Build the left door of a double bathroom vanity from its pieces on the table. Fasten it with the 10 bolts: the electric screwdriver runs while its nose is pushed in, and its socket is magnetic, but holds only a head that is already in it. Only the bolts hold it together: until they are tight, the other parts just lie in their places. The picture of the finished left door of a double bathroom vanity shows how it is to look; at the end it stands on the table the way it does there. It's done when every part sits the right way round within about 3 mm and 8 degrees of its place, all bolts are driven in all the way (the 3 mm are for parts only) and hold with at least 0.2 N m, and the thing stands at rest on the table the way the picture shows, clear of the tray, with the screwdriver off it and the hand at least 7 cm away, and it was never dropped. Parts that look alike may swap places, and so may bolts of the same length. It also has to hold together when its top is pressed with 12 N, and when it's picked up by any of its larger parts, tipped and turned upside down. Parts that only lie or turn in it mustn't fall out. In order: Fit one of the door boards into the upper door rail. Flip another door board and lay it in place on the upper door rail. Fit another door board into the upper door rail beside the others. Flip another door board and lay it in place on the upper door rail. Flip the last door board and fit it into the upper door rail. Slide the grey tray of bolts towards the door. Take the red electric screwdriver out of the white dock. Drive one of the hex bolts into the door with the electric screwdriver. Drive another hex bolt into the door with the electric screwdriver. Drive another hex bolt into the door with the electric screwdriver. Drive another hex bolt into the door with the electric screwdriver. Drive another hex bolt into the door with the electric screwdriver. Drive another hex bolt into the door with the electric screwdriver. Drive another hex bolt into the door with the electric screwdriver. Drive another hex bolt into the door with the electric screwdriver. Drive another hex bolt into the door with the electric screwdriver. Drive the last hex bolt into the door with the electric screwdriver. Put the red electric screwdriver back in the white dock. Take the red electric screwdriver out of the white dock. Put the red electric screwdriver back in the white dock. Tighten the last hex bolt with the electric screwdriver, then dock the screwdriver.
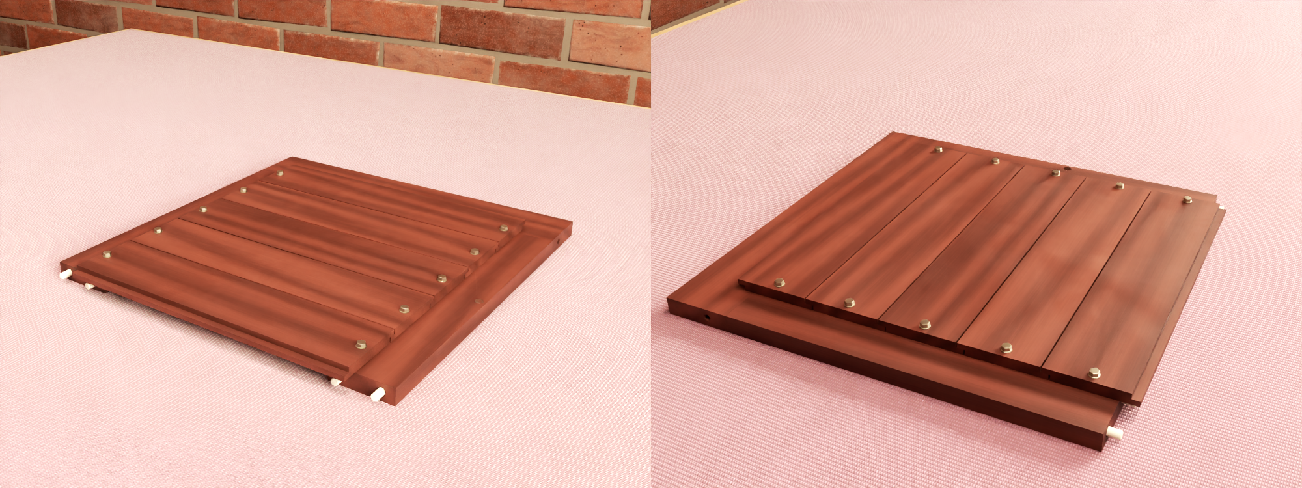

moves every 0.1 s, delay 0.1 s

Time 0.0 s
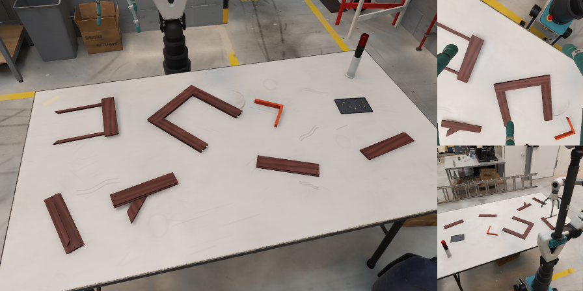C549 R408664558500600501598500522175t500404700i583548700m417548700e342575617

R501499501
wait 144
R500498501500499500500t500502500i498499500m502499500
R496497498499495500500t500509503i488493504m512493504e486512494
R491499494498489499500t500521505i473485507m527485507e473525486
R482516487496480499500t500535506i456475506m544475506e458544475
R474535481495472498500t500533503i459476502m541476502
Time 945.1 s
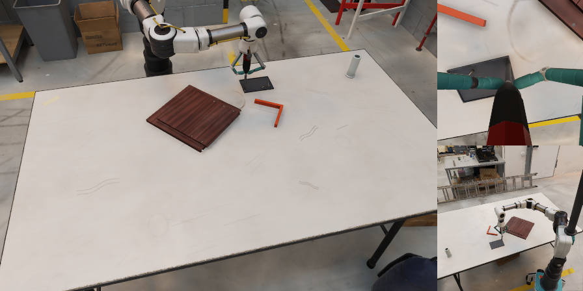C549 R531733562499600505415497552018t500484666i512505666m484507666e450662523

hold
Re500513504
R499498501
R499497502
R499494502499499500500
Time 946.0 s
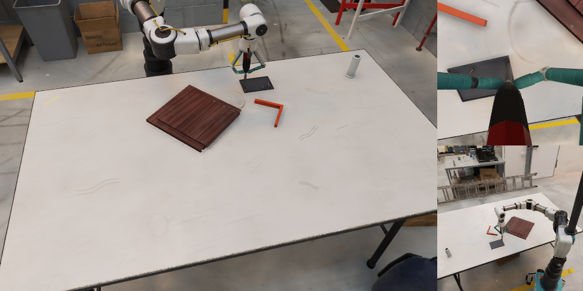C549 R531732563499600502413498549018t500484666i512505666m484507667e450664525

R500497521481474504500
R499499521480473505500
R499499521480473506500m516487487
R499501521480473507500e533485523
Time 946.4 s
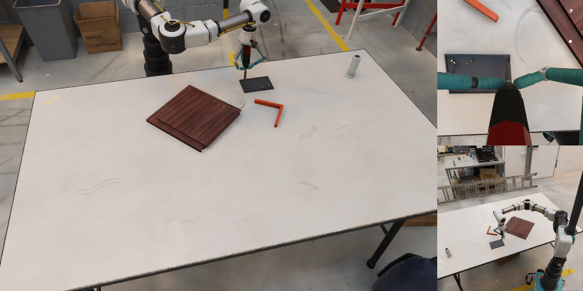C549 R531731567497598483403501525018t500484666i512505667m484507667e459661530

R500502521480473509500e535475527
R500504520480474511500e537468531
R500504520480475512500e539464537
R499506520480477513500e540465544
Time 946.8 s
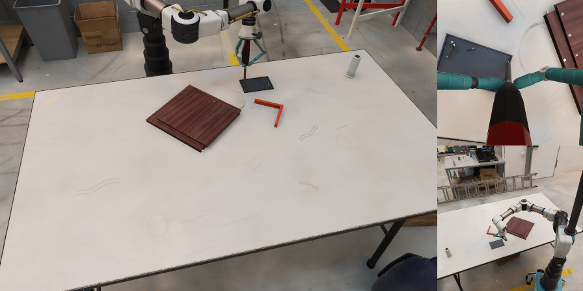C549 R531732572496592461400494495018t500484666i512505667m484507666e471654538

R499510522477481512500e542469555
R499514524475485511500e544476568
R499517525473488510500e544485579
R499520525472490509500e540500583
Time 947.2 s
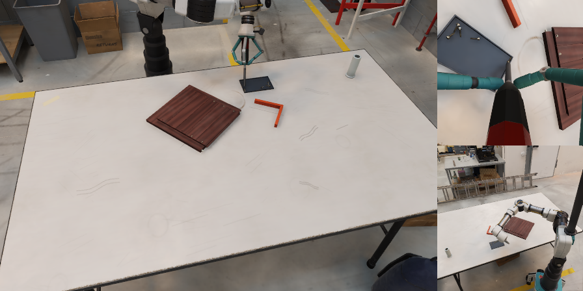C549 R531735576496579439406476476018t500484666i512505667m484507666e485644554

R500521523472492509500
R499521520473493508500
R499514515481495506500
hold
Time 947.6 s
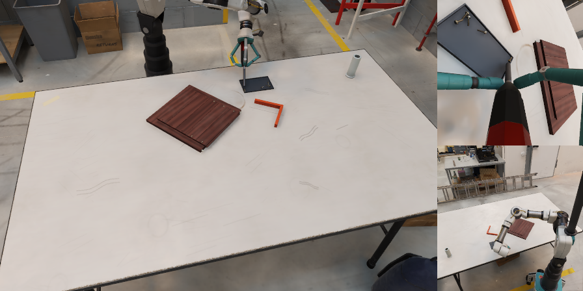C549 R531740582495555417412458477018t500484666i512505667m484507666e497647580

hold
hold
hold
R499499501501500499500
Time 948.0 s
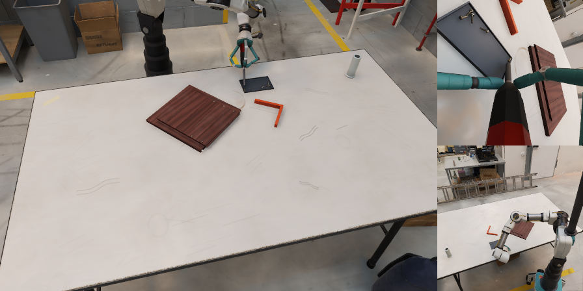C549 R531742583496547412414453479018t500484666i512505667m484507666e499651587

hold
hold
hold
hold
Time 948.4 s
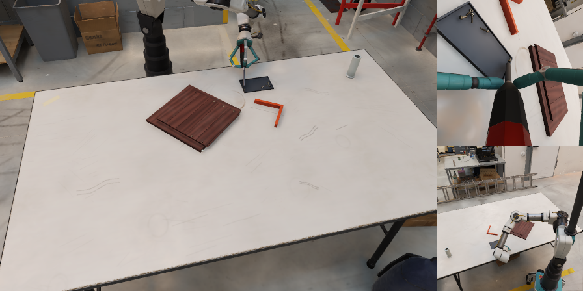C549 R531742583496547412414454479018t500484666i512505667m484507666e499651587

hold
Ri495496496
hold
hold
Rm515486488
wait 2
Ri495496497
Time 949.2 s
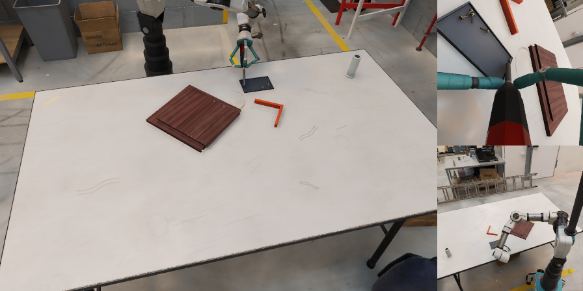C549 R531742583496547412414454479018t500484666i512505666m484507666e499651587

hold
Rm516487488
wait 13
R500499499
R500500496
R500502493
R499502493
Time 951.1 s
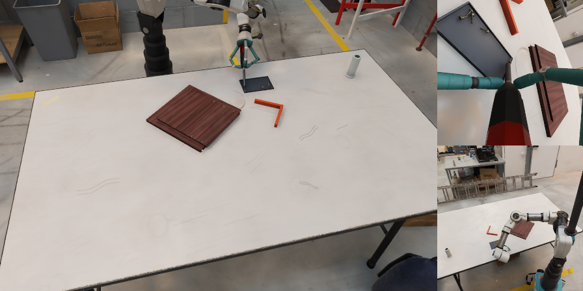C549 R531742582496547412414454479018t500484666i512505666m484507666e499651587

R499502494
R499500495
R499500496
R500499497
